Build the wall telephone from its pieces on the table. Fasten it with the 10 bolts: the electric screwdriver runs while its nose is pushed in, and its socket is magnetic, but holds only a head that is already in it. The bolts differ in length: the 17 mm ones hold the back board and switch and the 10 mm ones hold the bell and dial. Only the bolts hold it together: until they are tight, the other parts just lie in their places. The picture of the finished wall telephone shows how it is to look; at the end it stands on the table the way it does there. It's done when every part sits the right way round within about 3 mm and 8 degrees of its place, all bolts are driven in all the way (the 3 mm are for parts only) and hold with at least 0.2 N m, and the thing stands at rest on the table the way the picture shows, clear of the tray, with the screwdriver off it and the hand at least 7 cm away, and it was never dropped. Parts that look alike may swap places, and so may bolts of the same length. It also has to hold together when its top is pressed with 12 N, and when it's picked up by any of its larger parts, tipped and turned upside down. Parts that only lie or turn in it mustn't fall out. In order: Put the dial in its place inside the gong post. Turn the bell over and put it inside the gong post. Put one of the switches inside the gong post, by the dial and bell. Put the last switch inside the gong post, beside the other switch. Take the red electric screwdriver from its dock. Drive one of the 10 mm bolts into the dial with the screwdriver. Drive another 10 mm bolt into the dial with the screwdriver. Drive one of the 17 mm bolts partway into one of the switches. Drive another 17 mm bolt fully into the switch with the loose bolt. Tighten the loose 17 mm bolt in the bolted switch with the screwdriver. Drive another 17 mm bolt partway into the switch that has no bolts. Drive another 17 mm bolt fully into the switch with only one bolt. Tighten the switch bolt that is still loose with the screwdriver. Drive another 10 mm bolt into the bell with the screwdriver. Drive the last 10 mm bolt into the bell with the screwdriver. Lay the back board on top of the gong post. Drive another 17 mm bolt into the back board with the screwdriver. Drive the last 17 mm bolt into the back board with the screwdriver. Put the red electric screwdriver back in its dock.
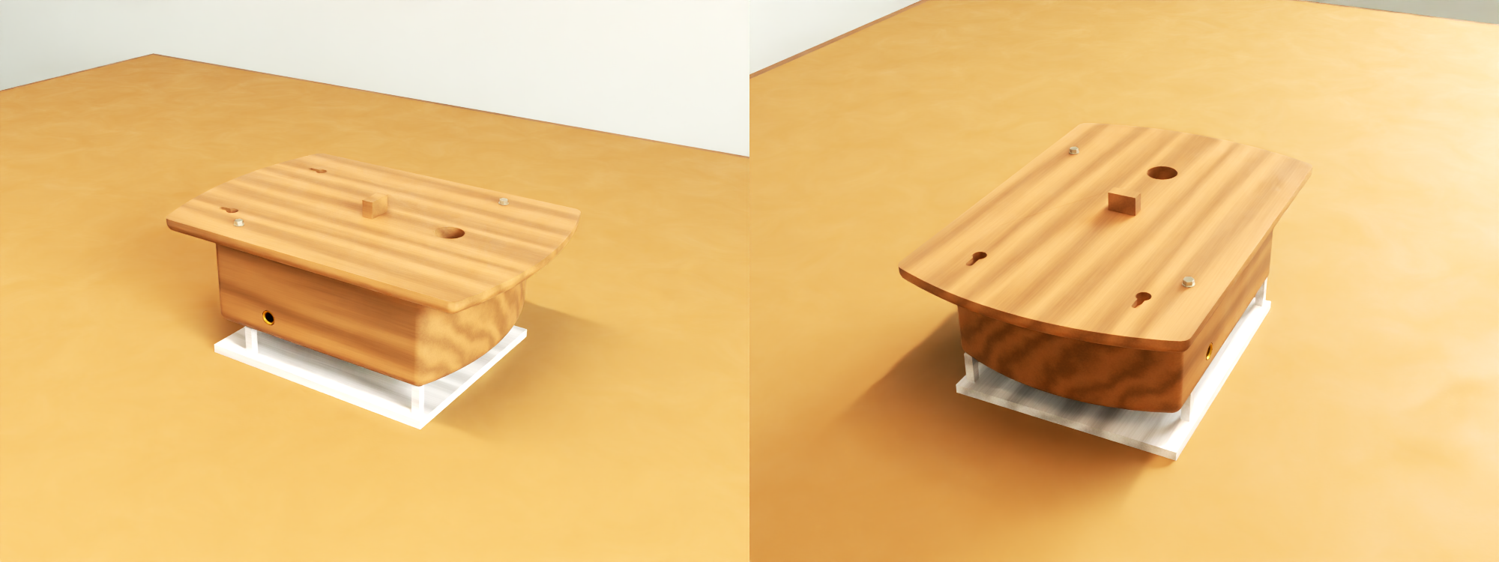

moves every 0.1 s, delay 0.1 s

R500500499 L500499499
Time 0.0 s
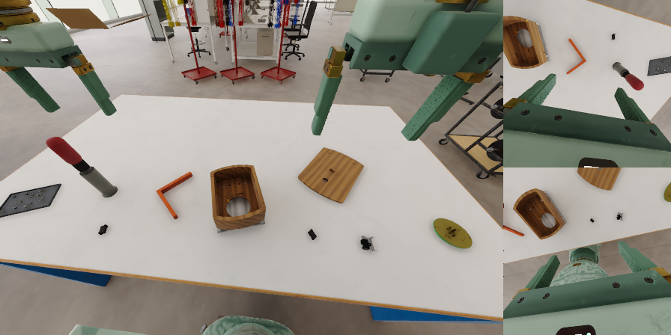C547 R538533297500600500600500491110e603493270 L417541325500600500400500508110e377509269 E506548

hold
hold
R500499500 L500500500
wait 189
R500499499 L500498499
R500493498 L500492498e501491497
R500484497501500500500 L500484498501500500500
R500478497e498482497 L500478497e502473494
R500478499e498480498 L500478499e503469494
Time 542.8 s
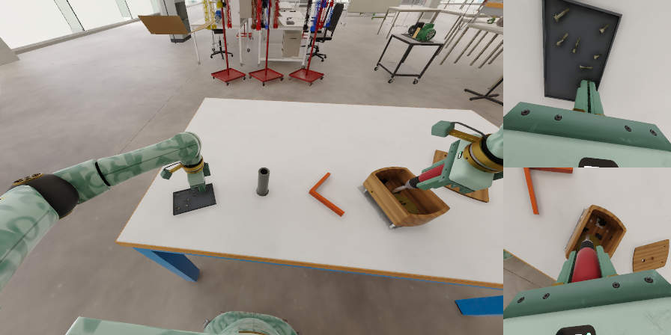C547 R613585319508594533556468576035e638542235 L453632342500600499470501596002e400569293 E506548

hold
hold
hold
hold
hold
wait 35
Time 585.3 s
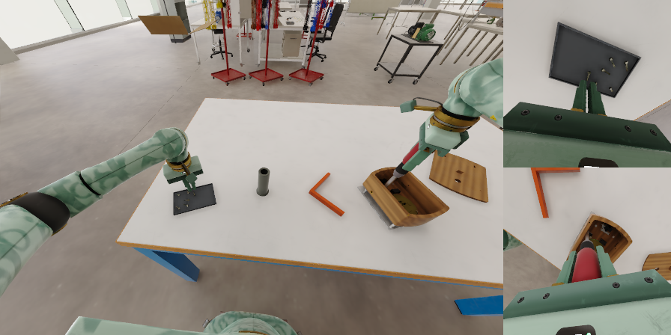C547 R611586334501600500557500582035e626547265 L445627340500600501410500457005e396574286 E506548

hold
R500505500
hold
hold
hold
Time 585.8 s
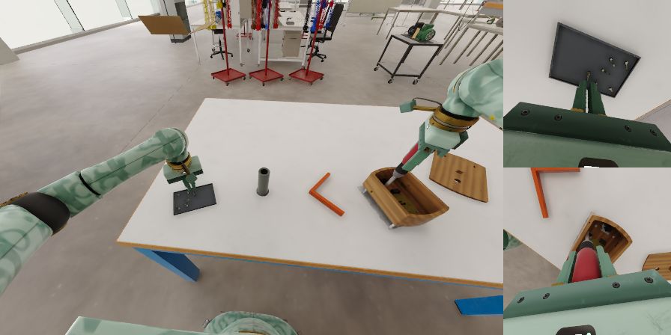C547 R611586334501600500557500582035e626547265 L445627340500600501410500457005e396574286 E506548

hold
hold
hold
R500505499
hold
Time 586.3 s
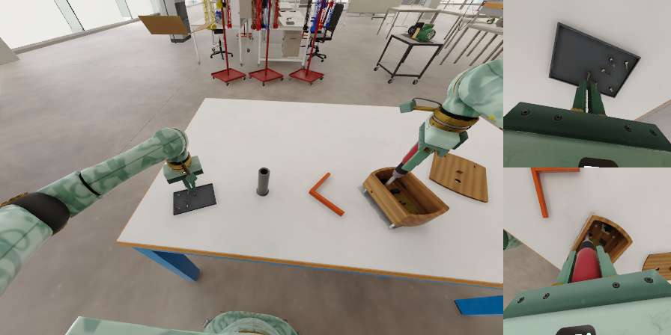C547 R611586334501600500557500582035e626547265 L445627340500600501410500457005e396574286 E506548

hold
hold
hold
hold
hold
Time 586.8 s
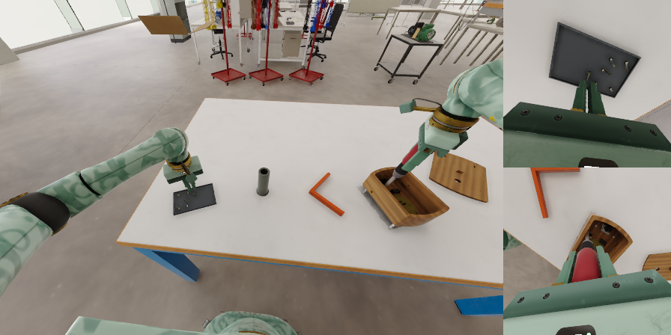C547 R611586334501600500557499582035e626547265 L445627340500600501410500457005e396574286 E506548

hold
hold
R500505500
hold
hold
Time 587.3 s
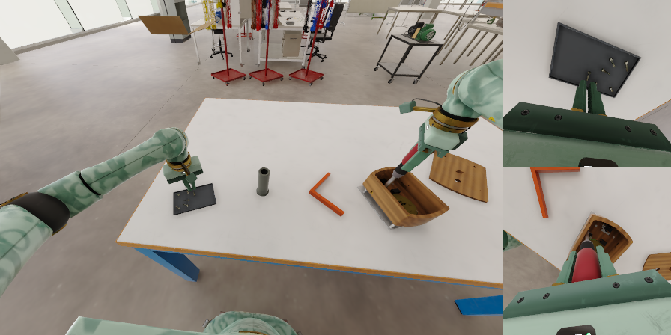C547 R611586334501600500557500582035e626548265 L445627340500600501410500457005e396574286 E506548

hold
hold
hold
hold
hold
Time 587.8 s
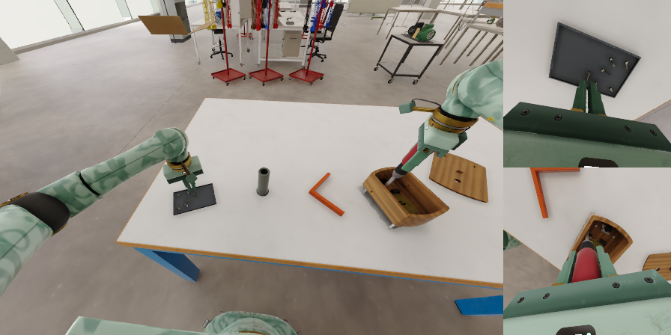C547 R611587334501600500557500582035e626548265 L445627340500600501410500457005e396574286 E506548

R500505499
hold
hold
hold
hold
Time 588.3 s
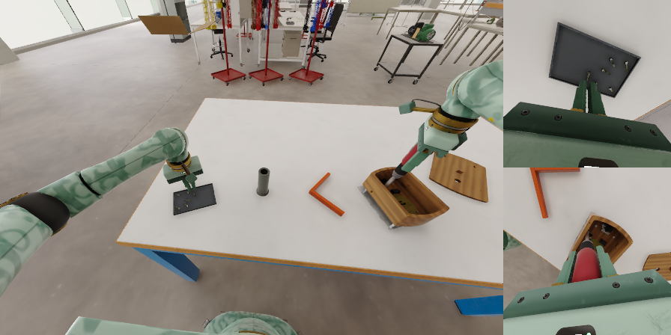C547 R611587334501600500557499582035e626548264 L445627340500600501410500457005e396574286 E506548

hold
hold
hold
hold
hold
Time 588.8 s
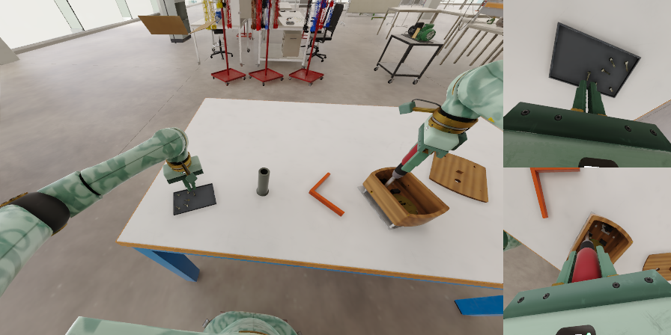C547 R611587334501600500557499582035e626548264 L445627340500600501410500457005e396574286 E506548

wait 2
L501501499
L501503498
L501504498500501500500
L501505499
L502505499500501500500
L502504498500501500500
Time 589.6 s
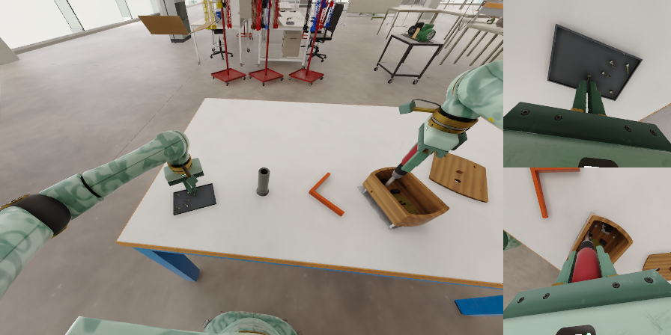C547 R611587334501600500557499582035e626548264 L445630339500600501409500459005e397575286 E506548

L501504498500501500500
L500504499500501500500
L500504500
L500505500
L500504499
